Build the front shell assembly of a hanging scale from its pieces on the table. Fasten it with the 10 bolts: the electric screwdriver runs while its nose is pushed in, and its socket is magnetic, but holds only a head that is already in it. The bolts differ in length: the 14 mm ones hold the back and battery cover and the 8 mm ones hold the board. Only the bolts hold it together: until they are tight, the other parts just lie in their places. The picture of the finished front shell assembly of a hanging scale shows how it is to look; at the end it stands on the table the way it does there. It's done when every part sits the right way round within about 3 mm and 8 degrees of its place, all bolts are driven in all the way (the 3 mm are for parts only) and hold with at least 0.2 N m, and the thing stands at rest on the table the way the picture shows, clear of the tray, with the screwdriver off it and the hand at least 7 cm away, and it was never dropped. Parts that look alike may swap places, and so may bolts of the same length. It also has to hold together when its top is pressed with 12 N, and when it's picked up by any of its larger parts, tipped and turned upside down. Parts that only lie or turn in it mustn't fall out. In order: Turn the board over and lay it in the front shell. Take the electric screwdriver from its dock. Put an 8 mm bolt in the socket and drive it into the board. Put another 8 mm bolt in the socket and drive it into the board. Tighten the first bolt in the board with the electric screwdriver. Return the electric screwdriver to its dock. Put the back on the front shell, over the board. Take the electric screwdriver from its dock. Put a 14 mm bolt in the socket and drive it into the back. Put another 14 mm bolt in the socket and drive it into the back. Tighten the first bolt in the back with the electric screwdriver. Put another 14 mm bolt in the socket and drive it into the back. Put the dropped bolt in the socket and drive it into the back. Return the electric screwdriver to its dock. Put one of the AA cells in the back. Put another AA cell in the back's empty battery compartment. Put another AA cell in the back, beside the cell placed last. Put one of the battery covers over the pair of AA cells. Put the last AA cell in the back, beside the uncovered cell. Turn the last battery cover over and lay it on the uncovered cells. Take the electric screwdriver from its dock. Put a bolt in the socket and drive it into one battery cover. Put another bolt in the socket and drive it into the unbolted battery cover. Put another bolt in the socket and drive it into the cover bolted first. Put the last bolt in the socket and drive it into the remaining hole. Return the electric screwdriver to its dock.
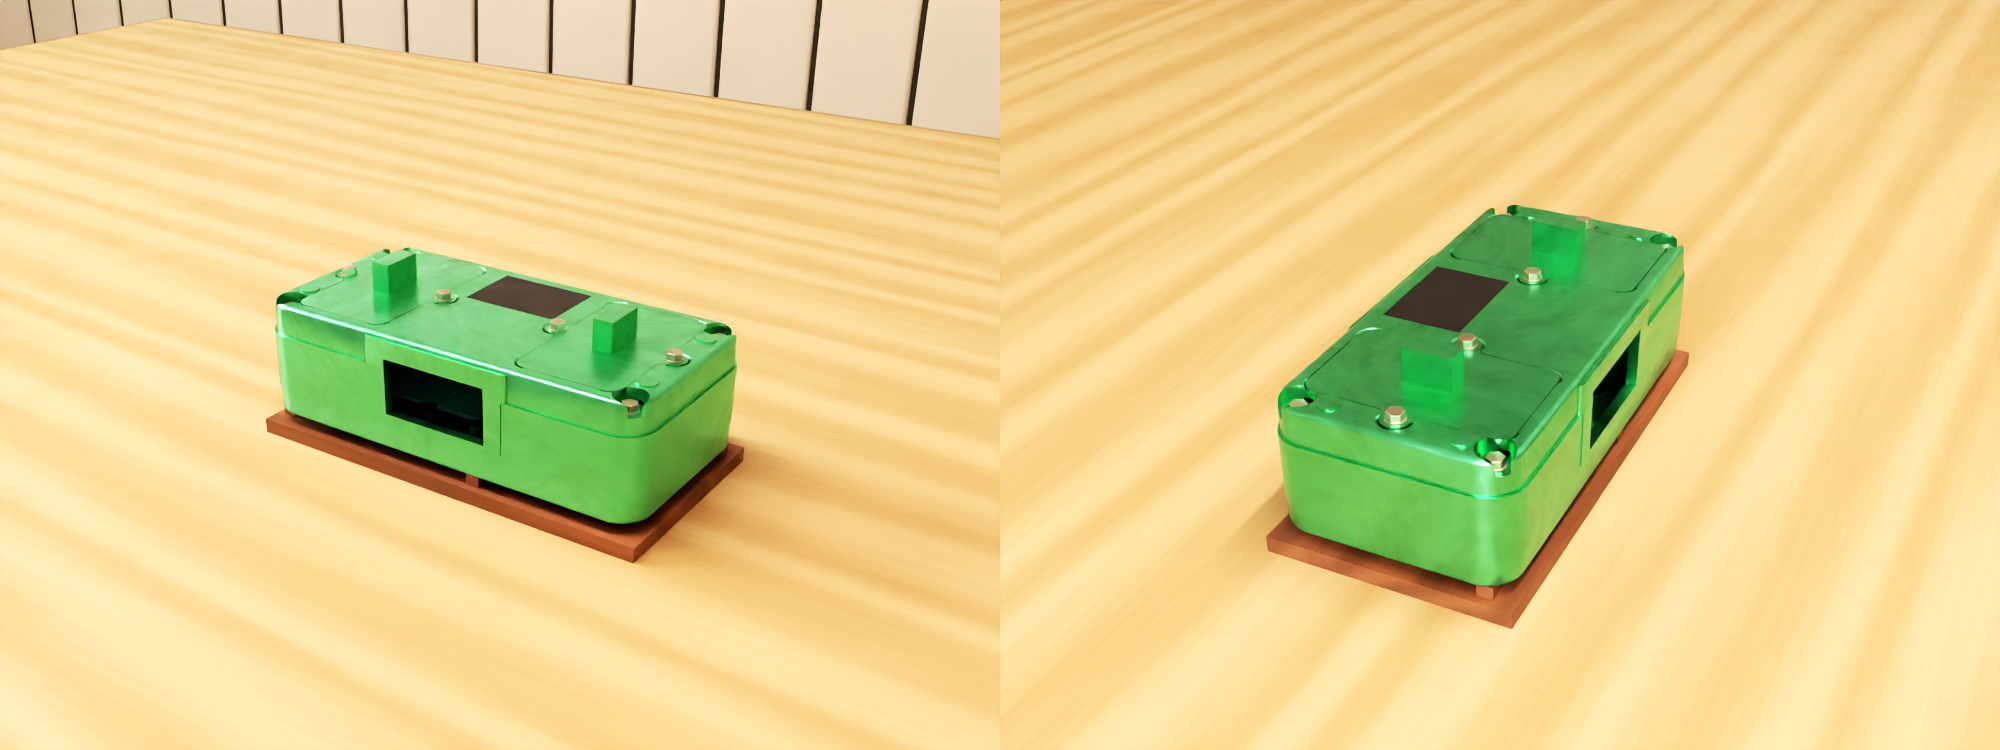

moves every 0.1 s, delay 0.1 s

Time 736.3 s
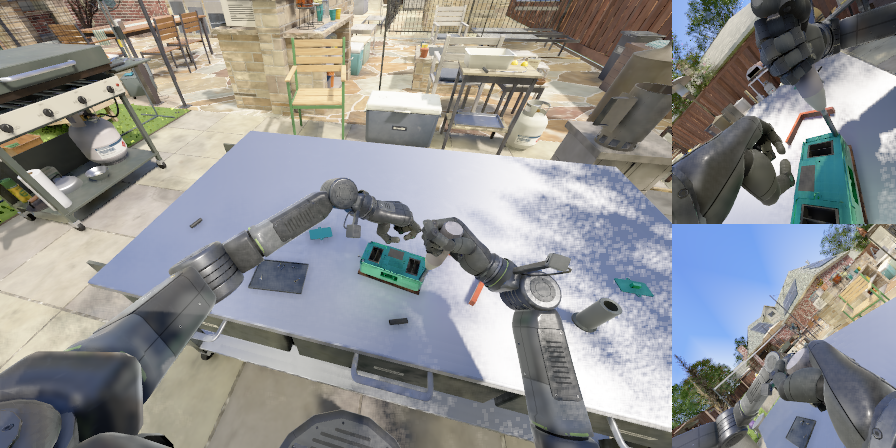C545 R538588328401490495497474596000t536564603i520535573m505533572r491528569l479527569e580629236 L542622355535594498406535498001t518465606i519441608m506457574r490460566l478461559e440596314 E514542

R508502479514500505500e487507486
R506502482512499504500i501509479l499513478e495504488
R505502487509499503500e501501492
R503501492
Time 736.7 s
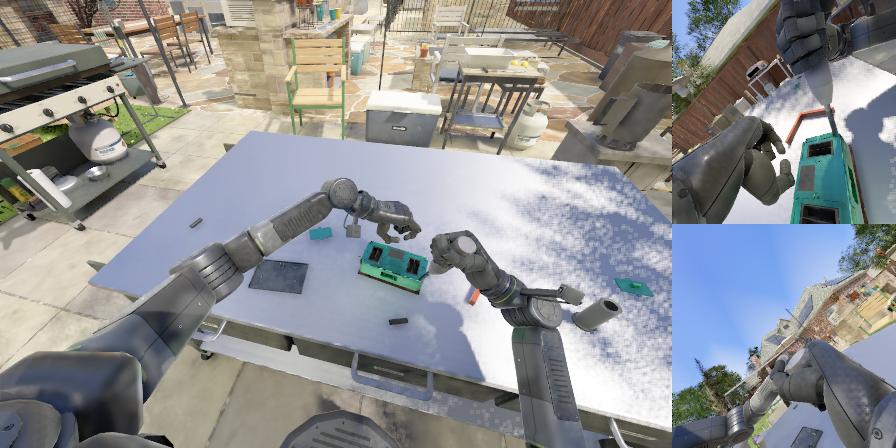C545 R541589320401485493500458591000t536564603i520535573m505533572r491528569l479527569e575632230 L542622355535594498406535498001t518465606i519441608m506457574r490460566l478461559e440596314 E514542

hold
Rm500510484
Rr499512482
hold
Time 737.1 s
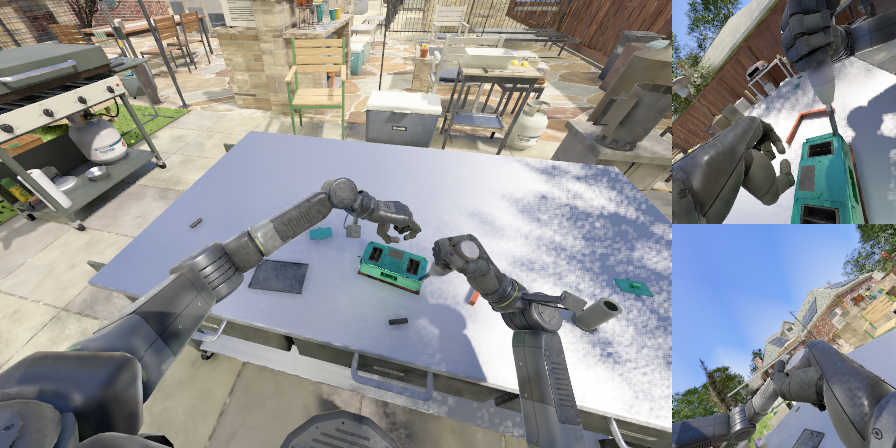C545 R542590318402484492501454589000t536564603i519535573m505533572r491528569l479527569e576632229 L542622355535594498406535498001t518465606i519441608m506457574r490460566l478461559e440596314 E514542

hold
hold
R500499499l498513478
hold
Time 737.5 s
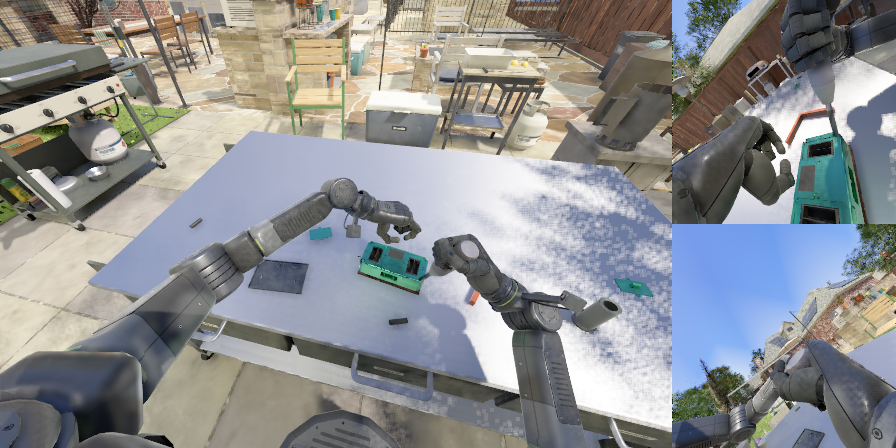C545 R542590318402484492500454589000t536564603i519535573m505533572r492528569l479527569e576632229 L542623355535594498406535498001t518465606i519441608m506457574r490460566l478461559e440596314 E514542

R500498499
hold
R500497499t498510494
hold
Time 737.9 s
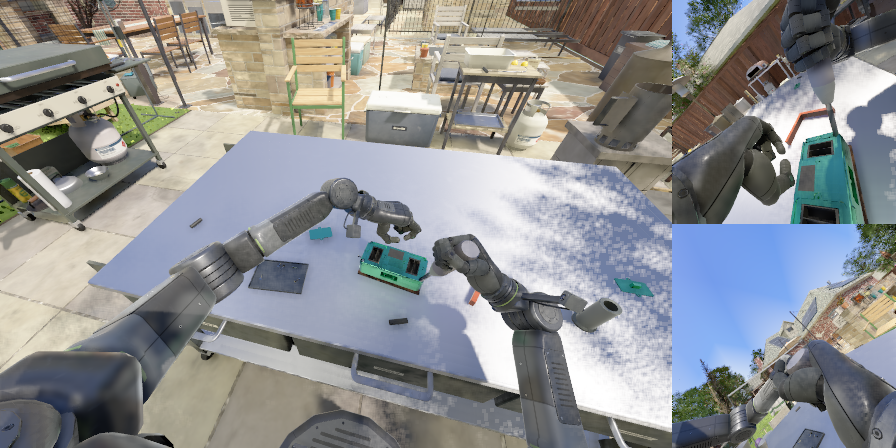C545 R542589318402484492500454589000t536564603i519535573m505533572r492528569l479527569e576632229 L542623355535594498406535498001t518465606i519441608m506457574r490460566l478461559e440596314 E514542

R499496498l499513478
hold
R499495498
R499497498501500499500
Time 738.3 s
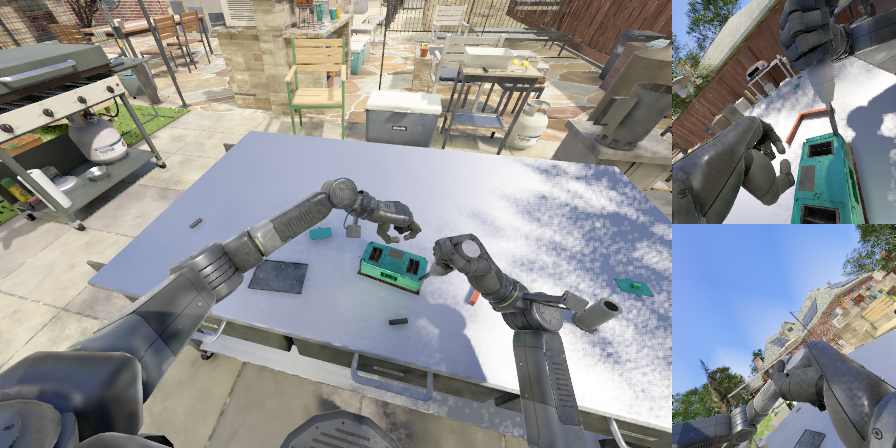C545 R542589318402483492501454589000t537564603i519535573m505533572r492528569l479527569e575632228 L542622355535594498406535498001t518465606i519441608m506457574r490460566l478461559e439596314 E514542

R499497499
R500497499
R500496499
hold
R499497499
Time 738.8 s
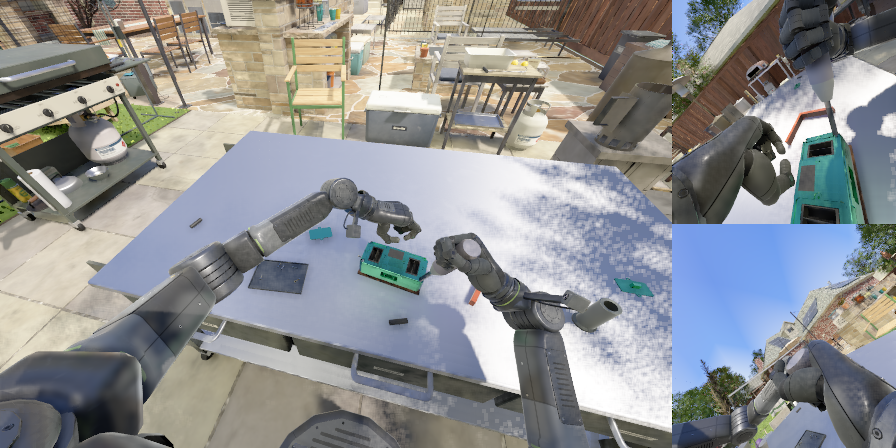C545 R542588318402483492501454589000t537564603i519535573m505533572r492528569l479527569e576632229 L542623355535594498406535498001t518465606i519441608m506457574r490460566l478461559e439596314 E514542

Ri502509479
hold
Rm500509483
Rl498513478
hold
hold
Rt497511493
hold
Ri501509479r498512482
hold
hold
Rl499513478
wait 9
Rt497510494
hold
hold
hold
hold
R500494497m499510484 L497496500500499500500
R501488495 L493491500499498500500
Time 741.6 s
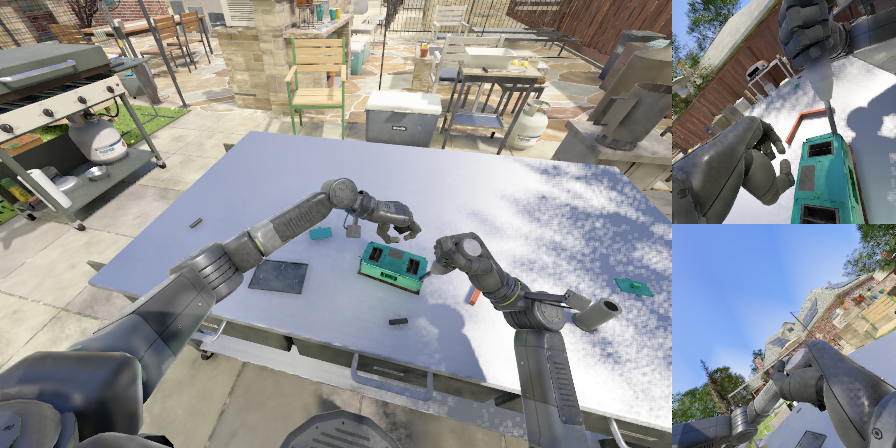C545 R542588318402483492501454589000t537564603i519535573m506533572r491528569l479527569e576632229 L542623355535594498406535498001t518465606i519441608m506457574r490460566l478461559e439596314 E514542

R502476494 L485482502498495499500
R502464495 L477474503497492499500
R491463503499499498500 L465473504495489498500
R476473514496497496500 L454476504493486498500
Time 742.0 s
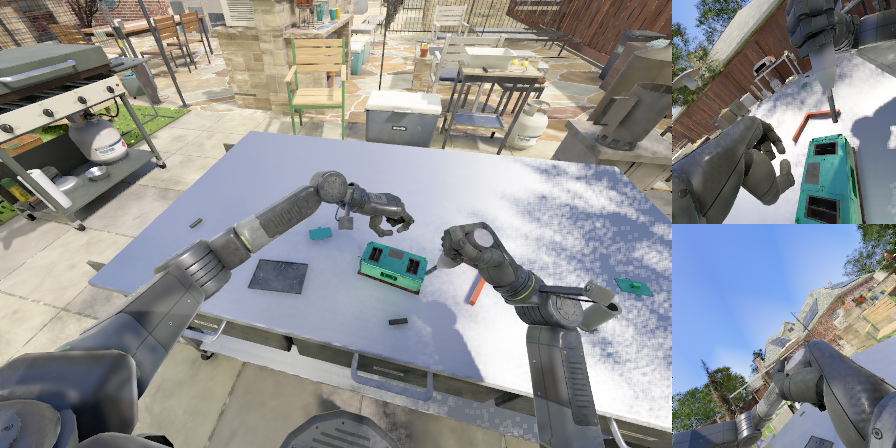C545 R543578316402484492500454589000t536564603i519535573m505533572r491528569l479527569e579631229 L535615356536593498407535489001t518465606i519441608m506457574r490460566l478461559e434594314 E514542

R462489524493494495500 L447487506492483498500
R455501528492493495500l498513478e501490534 L446496508491482497500
R452509531491493494500r499512482 L450512506492484497500
R451510532491493494500 L456526504493486498500
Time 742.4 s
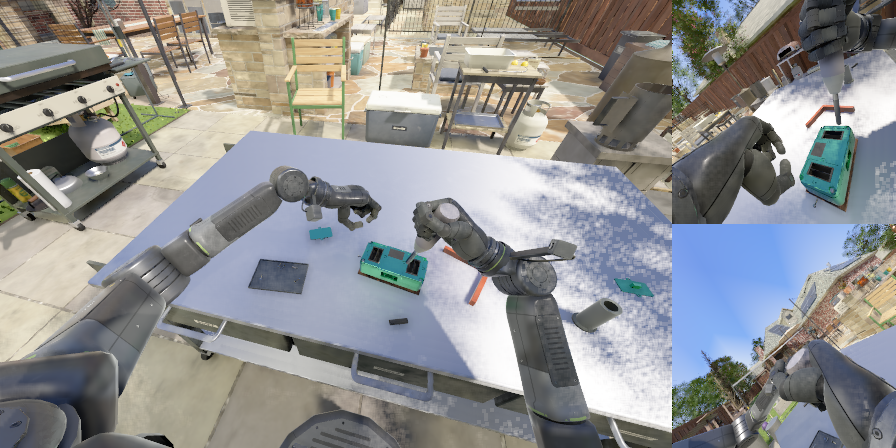C545 R528575326402488485490463592000t536564603i519535573m505533572r491528569l479527569e581627241 L515611360540592497414536464001t518465606i519441608m506457574r490460566l478461559e416593309 E514542

R452509532490493493500m500510484e491485539 L467540502495489499500e475510478
R452509531490493493500e499479540 L476547502496491499500
R458511527492495494500e505477536 L482549502497494499500
R467514522494496495500i502509479 L486545502498495500500
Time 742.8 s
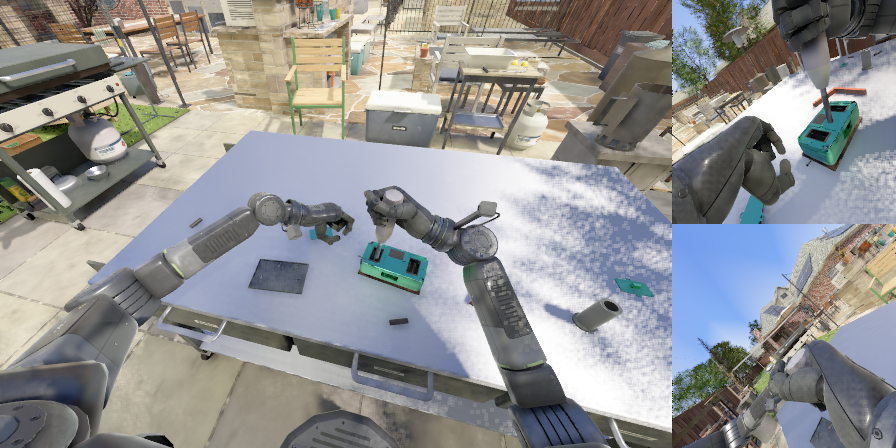C545 R511578337403492476479476595000t536564603i519535572m505533572r491528569l479527568e578621256 L503625361542591497421535450001t518465606i519441608m506457574r490460566l478461559e405597300 E514542

R481515513496498496500 L490534501499496500500
R492513505l499513478 L493521499499497500500
R499509500 L496510499
L499503499
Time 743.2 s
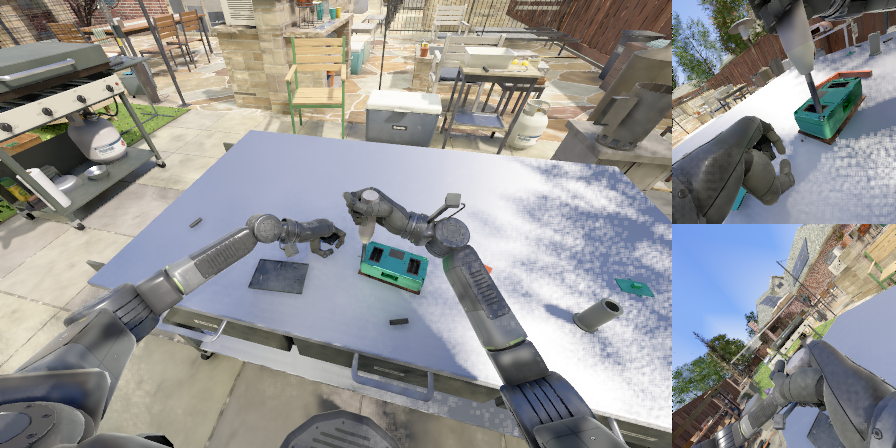C545 R502584343404494473474483595000t537564603i520535572m505533572r491528569l479527568e577617263 L498639361543590497424534445001t518465606i519441608m506457574r490460566l478461559e405602295 E514542

hold
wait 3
R501498498
hold
hold
